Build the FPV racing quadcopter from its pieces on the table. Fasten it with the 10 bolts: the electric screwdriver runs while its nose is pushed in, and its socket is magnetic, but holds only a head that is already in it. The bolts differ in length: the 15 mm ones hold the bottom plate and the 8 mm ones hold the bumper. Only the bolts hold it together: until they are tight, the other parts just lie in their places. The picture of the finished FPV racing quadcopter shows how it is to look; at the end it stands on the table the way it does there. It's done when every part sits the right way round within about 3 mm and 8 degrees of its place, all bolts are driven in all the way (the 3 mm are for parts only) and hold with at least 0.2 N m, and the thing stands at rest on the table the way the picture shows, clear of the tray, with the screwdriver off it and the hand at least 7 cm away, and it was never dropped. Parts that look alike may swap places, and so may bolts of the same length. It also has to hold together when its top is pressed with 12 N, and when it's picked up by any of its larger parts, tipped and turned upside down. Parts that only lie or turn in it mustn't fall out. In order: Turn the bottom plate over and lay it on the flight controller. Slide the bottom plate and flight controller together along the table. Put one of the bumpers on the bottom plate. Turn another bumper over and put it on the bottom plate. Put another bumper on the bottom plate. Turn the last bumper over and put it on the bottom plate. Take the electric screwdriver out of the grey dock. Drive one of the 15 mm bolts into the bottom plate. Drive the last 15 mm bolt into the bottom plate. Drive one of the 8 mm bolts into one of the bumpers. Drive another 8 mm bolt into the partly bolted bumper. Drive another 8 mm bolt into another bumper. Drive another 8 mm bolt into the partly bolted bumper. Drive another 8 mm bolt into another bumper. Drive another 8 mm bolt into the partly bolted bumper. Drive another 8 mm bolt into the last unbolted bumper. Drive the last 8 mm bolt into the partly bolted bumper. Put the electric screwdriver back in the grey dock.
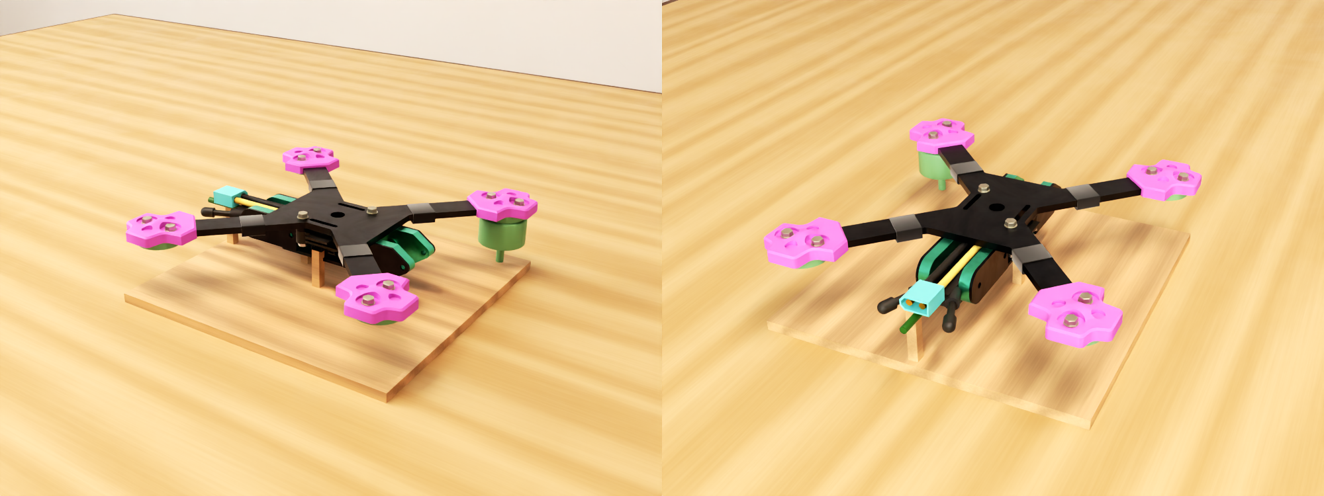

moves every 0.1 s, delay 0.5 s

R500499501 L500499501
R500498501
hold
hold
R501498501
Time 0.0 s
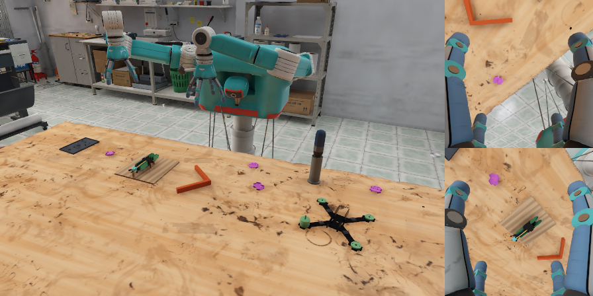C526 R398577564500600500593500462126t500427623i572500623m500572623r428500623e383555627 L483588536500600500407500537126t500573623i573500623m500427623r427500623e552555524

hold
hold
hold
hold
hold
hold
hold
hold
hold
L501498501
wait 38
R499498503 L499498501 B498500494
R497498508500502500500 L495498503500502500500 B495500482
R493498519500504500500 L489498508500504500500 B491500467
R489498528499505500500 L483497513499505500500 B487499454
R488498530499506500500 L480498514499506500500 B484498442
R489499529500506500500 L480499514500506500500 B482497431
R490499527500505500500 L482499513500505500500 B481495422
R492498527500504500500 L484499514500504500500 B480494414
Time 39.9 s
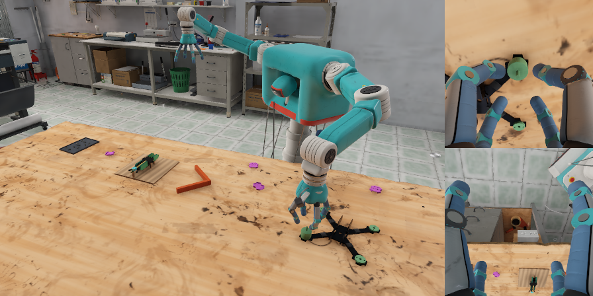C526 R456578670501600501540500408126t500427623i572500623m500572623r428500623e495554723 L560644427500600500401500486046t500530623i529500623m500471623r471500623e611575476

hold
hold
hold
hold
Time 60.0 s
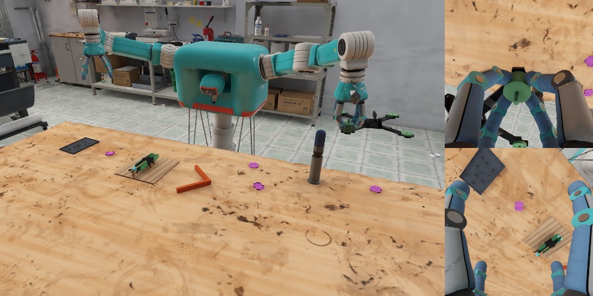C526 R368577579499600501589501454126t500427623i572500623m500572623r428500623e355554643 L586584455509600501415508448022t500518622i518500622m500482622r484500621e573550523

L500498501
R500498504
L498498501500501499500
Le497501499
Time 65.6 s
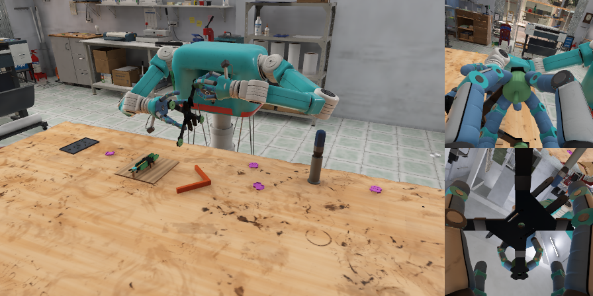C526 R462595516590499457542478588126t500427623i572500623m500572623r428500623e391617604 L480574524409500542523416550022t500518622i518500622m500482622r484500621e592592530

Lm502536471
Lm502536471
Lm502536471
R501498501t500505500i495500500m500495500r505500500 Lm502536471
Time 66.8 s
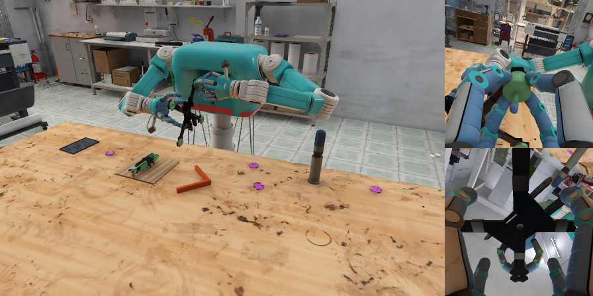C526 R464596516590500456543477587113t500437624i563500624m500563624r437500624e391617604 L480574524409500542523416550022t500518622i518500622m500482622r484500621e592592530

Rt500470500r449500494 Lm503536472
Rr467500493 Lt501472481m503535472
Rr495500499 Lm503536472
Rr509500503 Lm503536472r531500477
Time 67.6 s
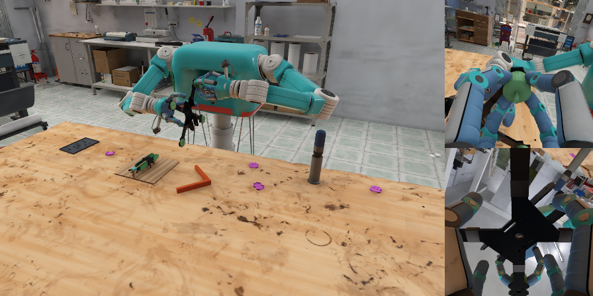C526 R468596514589501454545476586105t500440623i559500624m500558624r427500619e393616602 L480573525409500542524417550022t500518622i519500622m500483622r485500621e592593530

Lt501472481m503536472
Lt501472481i463500469m503536472
R500497501 Lt501472481m503536472
Lt501472481m503535472r531500478
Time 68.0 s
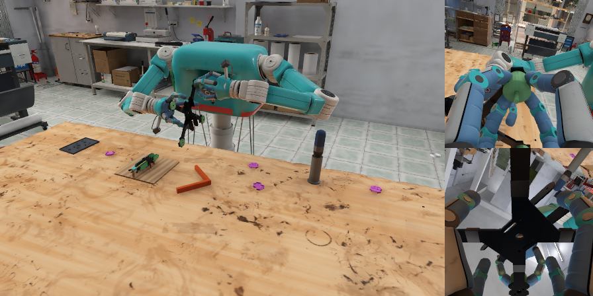C526 R468596514589501454545476586107t500439623i560500623m500560623r438500623e393616602 L480574525409499542524417550022t500518622i519500622m500483622r485500621e592593530

Lt501472481m503535472
Lt501472481m503535472
Lt501472481m503536472
Lt501472481m503536472
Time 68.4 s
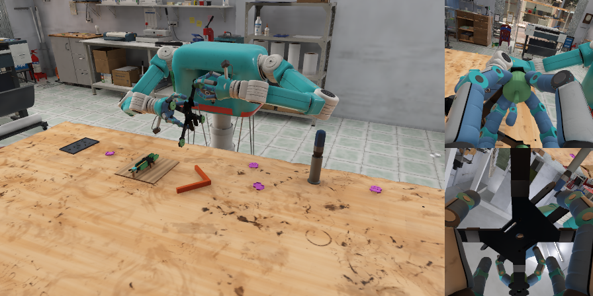C526 R468596514589501454545476586107t500439623i560500623m500560623r439500623e393616602 L480574525409499542524417550022t500518622i519500622m500483622r485500621e592593530

Lt501472481m503535472
Lt501472481m503535472
Lt501472481m503535472
Rt500501500i498500500m500498500r503500500 Lt501472481m503535472
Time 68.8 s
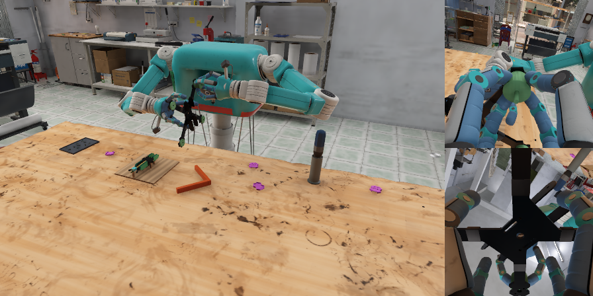C526 R468596514589501454545476586107t500439623i560500623m500560623r439500623e393616602 L480574525409499542524417550022t500518622i519500622m500483622r484500621e592593530

Rt500504500i495500500m500495500r506500500 Lt501472481m503535472
Lt501472481m503535472
Rt500504500i495500500m500495500r506500500 Lt501472481m503535472
Rt500503500i495500500m500495500r506500500 Lt501472481m503535472
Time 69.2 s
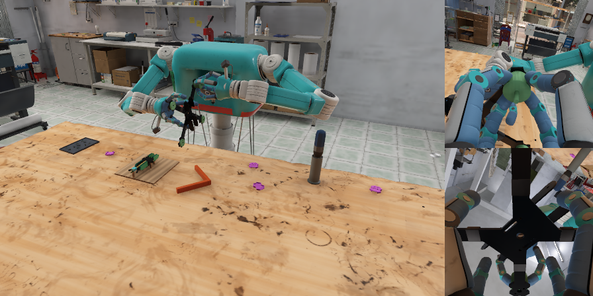C526 R468596514589501454545476586107t500439623i560500623m500560623r439500623e393616602 L480574525409499542524417550022t500518622i519500622m500483622r484500621e592593530

Ri495500500m500495500r506500500 Lt501472481m503535472r530500479
Rt500503500i495500500m500495500r506500500 Lt501472481m503535472
Rt500503500i495500500m500495500r506500500 Lt501472481m503535472
Rt500504500i495500500m500495500r506500500 Lt501472481m503535472
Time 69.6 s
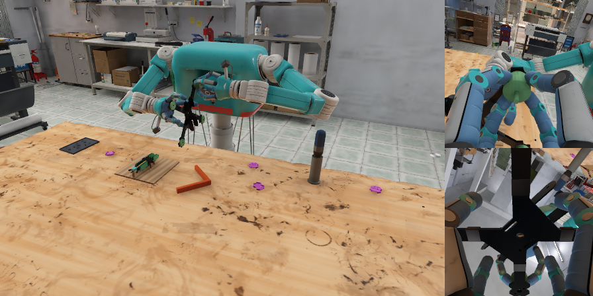C526 R468596514589501454545476586101t500442623i557500623m500557623r443500623e393616602 L480574525409499542524417550022t500518622i519500622m500482622r484500621e592593530

Rt500504500i495500500m500495500r505500500 Lt501472481m504535472
Rt500504500i495500500m500495500r505500500 Lt501472481m504535472
Rt500504500i495500500m500495500r505500500 Lt501472481m504535472
Rt500504500i495500500m500495500r505500500 Lt501472481m504535472
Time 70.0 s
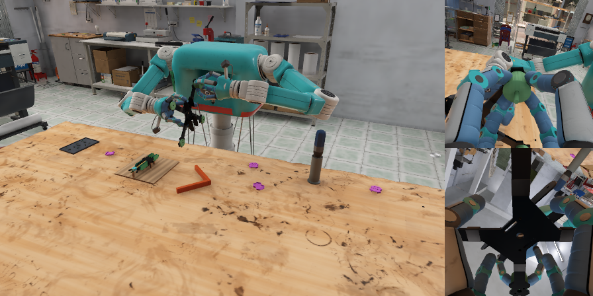C526 R468596514589501454545476586092t500445623i551500623m500551623r450500623e393616602 L480574525409499542524417550022t500518622i519500622m500482622r484500621e592593530

Rt500504500i495500500m500495500r505500500 Lt501472481i462500468m504535472
Rt500505500i495500500m500495500r505500500 Lt501472481m504535472
Rt500505500i501500500m500495500r500500501 Lt501472481m504535472
Rt500505500i501500500m500495500 Lt501472481m504535472
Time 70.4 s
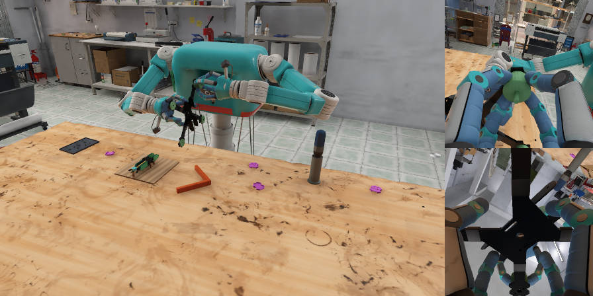C526 R468596514589501454545476586082t500450623i546500623m500546623r456500623e393616602 L480574525409499542524417550022t500518622i519500622m500482622r484500621e592593530

Rt500505500m500495500 Lt501472481m504535472
Rt500505500m500495500 Lt501472481m504535472
Rt500505500m500495500r500500499 Lt501472481m504535473r530500480
Rt500505500m500495500 Lt501472481m504535473
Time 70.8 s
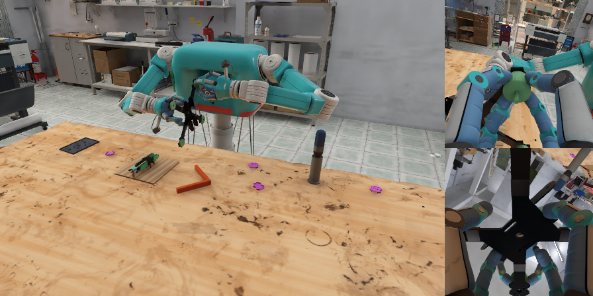C526 R468596514589501454545476586072t500455623i543500623m500540623r460500623e393616602 L480574525409499542524417550022t500518622i519500622m500482622r484500621e592593530

Rt500505500m500495500 Lt501472481m504535473
Rt500505500m500495500 Lt501472481m504535473
Rt500505500m500495500 Lt501472481m504535473
Rt500504500m500495500 Lt501472481m504535473
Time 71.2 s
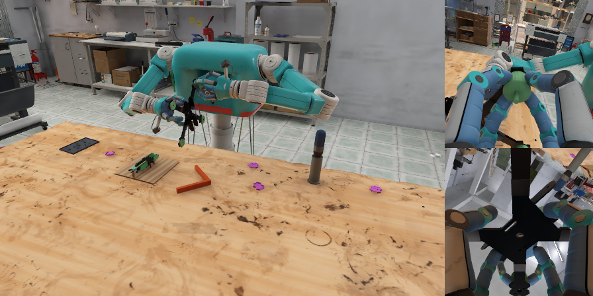C526 R468596514589501454545476586061t500461623i544500623m500535623r459500624e393616602 L480574525409499542524417550022t500518622i519500622m500482622r484500621e592593530

Rt500504500m500495500 Lt501472481m504535473
Rt500504500m500495500 Lt501472481m504535473
Rt500504500m500500499 Lt501472481m504535473
Rt500504500m500501499 Lt501472481m504535473
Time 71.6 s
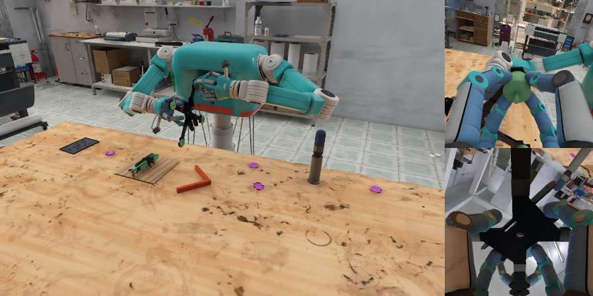C526 R468596514589501454545476586049t500467623i544500623m500530623r459500623e393616602 L480574525409499542524417550022t500518622i518500622m500482622r484500621e592593530

Rt500501500i497500500m500496499r503500500 Lt501472481m504535473r529500480
Rt500505498i489500499m500487496r510500499 Lt501472481m504535473
Rt500509496i482500497m500480493r517500497 Lt501472481m504535473
Rt500512495i480500496m500479491r520500496 Lt501472481m504535473
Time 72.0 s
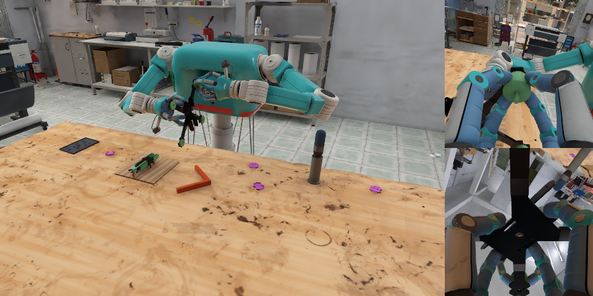C526 R468596514589501454545476586040t500472623i544500623m500526624r459500623e393616602 L480574525409499542524417550022t500518622i518500622m500482622r484500621e592593530

Lt501472481m504535473
Lt501472481m504535473
Lt501472481m504535473
Lt501472481m504535473
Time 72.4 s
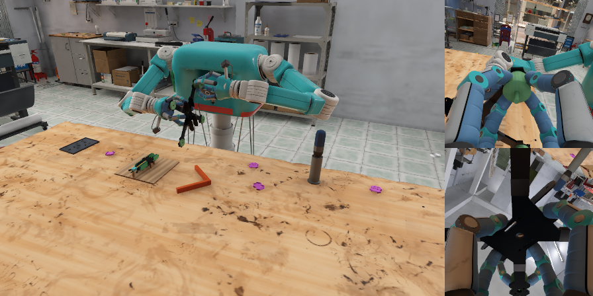C526 R468596514589501454545476586038t500474623i542500623m500525623r460500623e393616602 L480574525409499542524417550022t500518622i518500622m500482622r484500621e592593530

Lt501472481m504535473
Lt501472481i462500467m504535473
Lt501472481m504535473
Lt501472481m504535473
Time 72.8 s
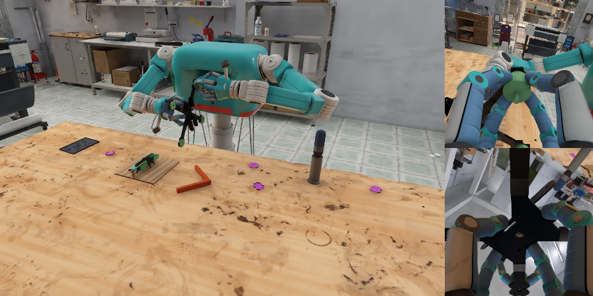C526 R468596514589501454545476586036t500475622i541500623m500524623r461500623e393616602 L480574525409499542524417550022t500518622i518500622m500482622r484500621e592593530

Lt501472481m504535473
Ri481501496 Lt501472481m504535473r529500481
Ri481501496m500481492 Lt501472481m504535473
Ri481501496 Lt501472481m504535473
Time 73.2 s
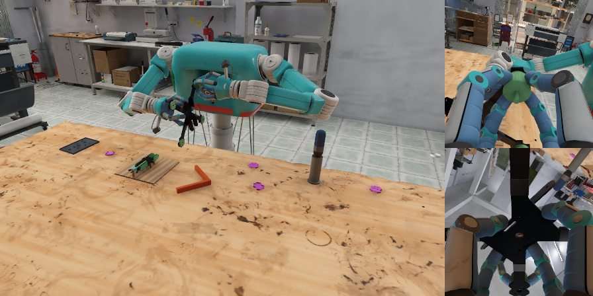C526 R468596514589501454545476586036t500475622i541500623m500524623r461500623e393616602 L480574525409499542524417550022t500518622i518500622m500482622r484500621e592593530

Ri481501496r518501495 Lt501472481m504535473
Ri481501496r518501495 Lt501472481m504535473
Ri481501496r518501495 Lt501482490i474500483m502524486r519500490
Ri481501496r518501496 Lt500497499i495500498m501505499r504500499
